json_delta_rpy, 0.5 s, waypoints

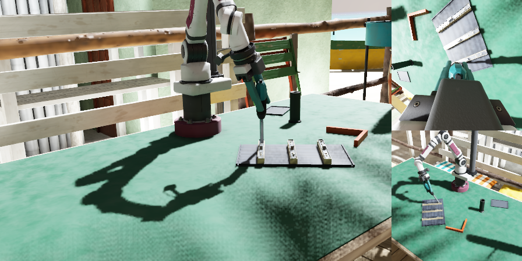R 370 -43 160, 4 41 -91, 21 -89 -40, 27. Camera 1165 -850 396, -78 56 -26, 60 80 -5

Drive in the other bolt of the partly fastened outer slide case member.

{"arm": {"position": {"x": 0.6, "y": 0.6, "z": -1.1}, "rotation": {"roll": -0.4, "pitch": -0.7, "yaw": -0.1}, "grip": 0.01}}
